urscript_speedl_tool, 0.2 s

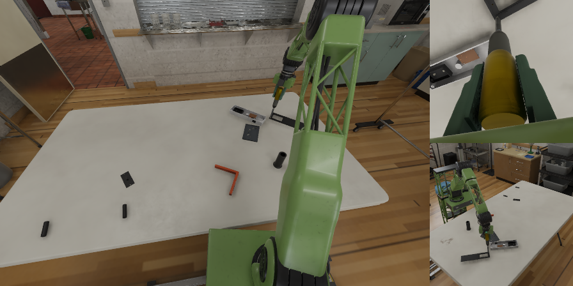R 393 572 900, -11 99 -10, 72 1 -69, 34. Base. Head 2 48. Camera 746, 0 74 67, 100 0 0

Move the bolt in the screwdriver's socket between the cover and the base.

speedl(in_tool([0.003, 0.004, 0.000, 0.00, 0.00, 0.00]), a=5)
rq_move(255)
set_base([0.000, 0.000, 0.00])
set_head([0.00, 0.00])
